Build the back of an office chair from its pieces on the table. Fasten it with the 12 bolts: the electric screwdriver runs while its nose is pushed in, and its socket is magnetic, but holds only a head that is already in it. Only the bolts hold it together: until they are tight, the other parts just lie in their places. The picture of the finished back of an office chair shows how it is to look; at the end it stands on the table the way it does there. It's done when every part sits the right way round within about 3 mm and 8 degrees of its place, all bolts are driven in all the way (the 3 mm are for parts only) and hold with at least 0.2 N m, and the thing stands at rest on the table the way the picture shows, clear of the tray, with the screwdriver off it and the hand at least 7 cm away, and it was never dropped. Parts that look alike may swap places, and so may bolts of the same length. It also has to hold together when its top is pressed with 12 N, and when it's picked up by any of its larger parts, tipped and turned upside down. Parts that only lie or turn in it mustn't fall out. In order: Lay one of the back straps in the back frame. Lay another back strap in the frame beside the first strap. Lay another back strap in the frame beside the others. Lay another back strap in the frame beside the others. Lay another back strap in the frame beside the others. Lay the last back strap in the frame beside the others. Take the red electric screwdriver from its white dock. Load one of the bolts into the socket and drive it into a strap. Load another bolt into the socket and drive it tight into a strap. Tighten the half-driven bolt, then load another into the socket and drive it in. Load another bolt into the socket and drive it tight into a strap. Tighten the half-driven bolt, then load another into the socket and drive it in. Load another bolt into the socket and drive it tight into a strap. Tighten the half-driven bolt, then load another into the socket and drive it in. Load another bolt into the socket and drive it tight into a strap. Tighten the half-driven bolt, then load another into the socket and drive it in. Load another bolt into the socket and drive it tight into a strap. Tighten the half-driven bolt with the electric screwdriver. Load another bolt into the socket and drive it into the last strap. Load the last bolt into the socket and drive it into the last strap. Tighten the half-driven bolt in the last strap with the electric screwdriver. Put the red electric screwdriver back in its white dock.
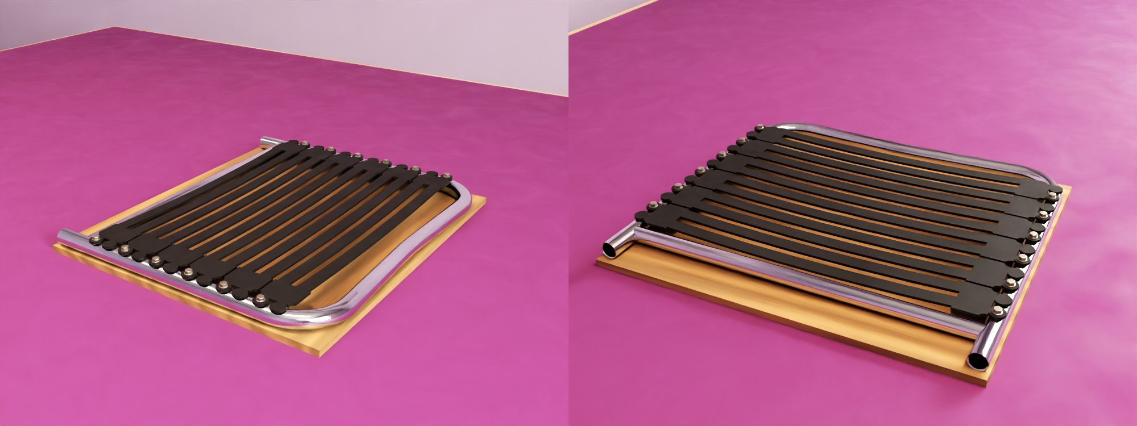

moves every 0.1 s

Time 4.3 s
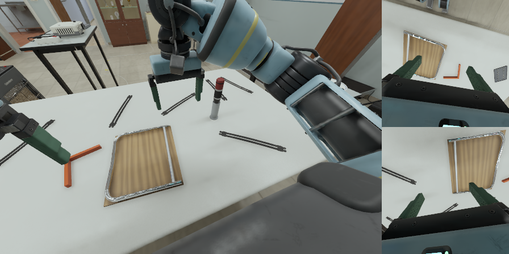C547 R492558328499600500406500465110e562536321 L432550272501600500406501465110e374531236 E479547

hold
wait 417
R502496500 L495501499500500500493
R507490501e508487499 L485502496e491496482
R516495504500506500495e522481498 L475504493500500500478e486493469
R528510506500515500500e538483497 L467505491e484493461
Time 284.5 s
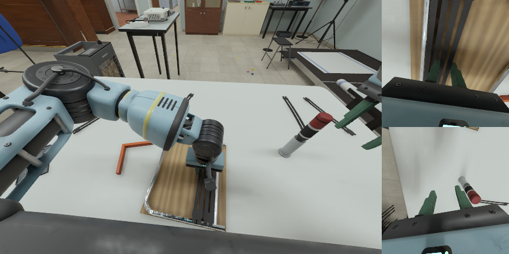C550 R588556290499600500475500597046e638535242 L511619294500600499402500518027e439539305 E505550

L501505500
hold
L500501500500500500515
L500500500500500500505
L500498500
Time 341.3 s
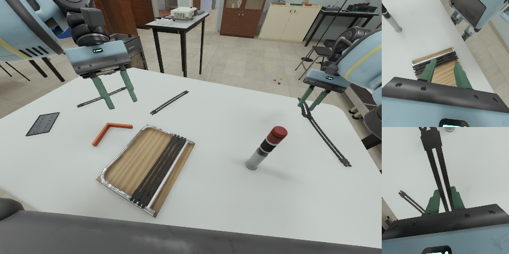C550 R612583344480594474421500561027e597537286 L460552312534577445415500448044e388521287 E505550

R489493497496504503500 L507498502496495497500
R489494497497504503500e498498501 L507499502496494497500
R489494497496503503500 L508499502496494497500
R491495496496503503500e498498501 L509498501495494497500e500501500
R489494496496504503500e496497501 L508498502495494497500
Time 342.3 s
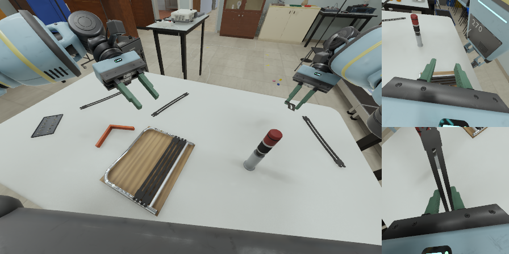C550 R593578341453581464438499579027e597536286 L475554318567552447438500421045e387534290 E505550

R452475488487518518500 L536492513487476481500e491541498
R446470486486521522500e539487475 L540490515488474478500e492546497
R446465488489521524500 L544486517491473477500e496546496
R447467489491520524500 L547487518493474476500e504547498
R448470490492519523500 L549490518495476478504e514549502
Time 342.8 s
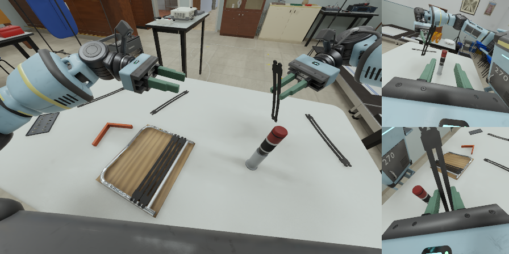C550 R564558333416547474470499595027e615525272 L498544325597511480480500402046e385552288 E505550

R449469491494519523500 L548492513497484485500e524538508
R450469491496518522500 L545495505499492492497
R451469491498516520500 L536497501
R452470490499515519500e515506484 L525500499
R455472491500513516500 L511500500e508500505
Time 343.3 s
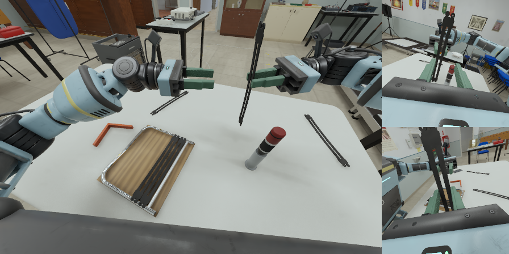C550 R538544329401512500500500600027e627530261 L516543327600500491491500400046e397564293 E505550

R460475492501511512500e505505495
R470484494500507508500
R480484496501505506500 L500496499
R490497498
R497497499
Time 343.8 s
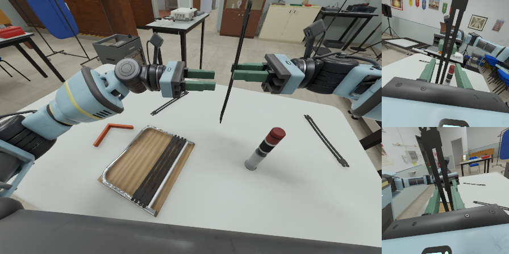C550 R526538327401500510510501599027e628532260 L517544327600500491491499400046e398564293 E505550

R500499500501500500500
hold
hold
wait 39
L502500500500500500495
L512500499
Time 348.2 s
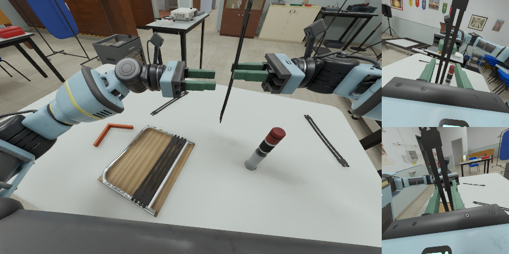C550 R526537327400500510510500600027e628532260 L517544327600500491491500400041e398564294 E505550

L521500498501500499492
L522500498
L517501499
L512500500
L509499499
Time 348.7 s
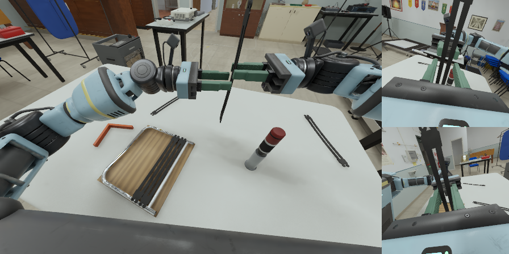C550 R526537327400500510510500600027e628532260 L527544327600499491491500400038e405564297 E505550

L505499500
L502500500
hold
L500500500500500500485
hold
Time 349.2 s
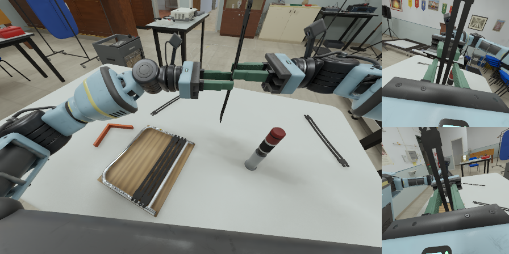C550 R526537327401500510510500599027e628532260 L528544327600499491491500400029e406563297 E505550

hold
hold
hold
L500500500500500500494
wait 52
R500500499500500500519 L498501499
L490506496501504503500
R502500500 L480514492501509507500
R511500500 L468522488502515512500
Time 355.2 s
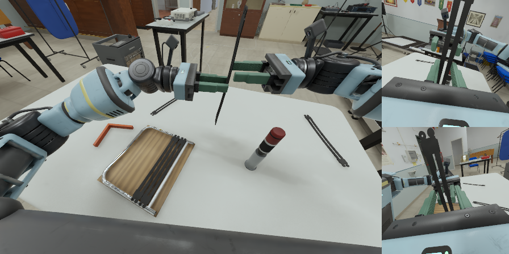C550 R527537326401500510510500599046e628532260 L523547325599504485485501401028e404563296 E505550

R522501498500500499500 L459528484504521517500e486487497
R534503492500499497500 L456530482507525520500
R540506486499498492500 L456530481509528521500
R540512479499496482500 L457529483511529521500
R537517474499493473500e508475476 L458527485514529520500
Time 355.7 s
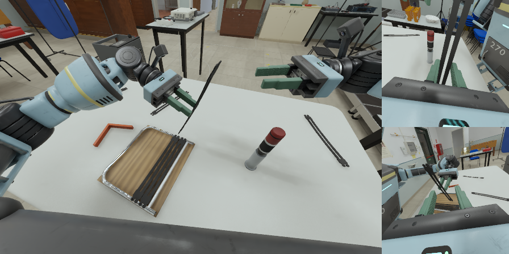C550 R544540320401514507507499600046e635530249 L501562316576540448443501418028e400556297 E505550

R533518474499492468500 L459527486516529518500
R531517476500492466500e501482488 L459526488517529517500
R531517478501493465500e501490493 L460525489519529515500e501483502
R531515480502493465500e500492496 L461525490520528513500
R531513480503492466500e499494499 L461524492522528510500
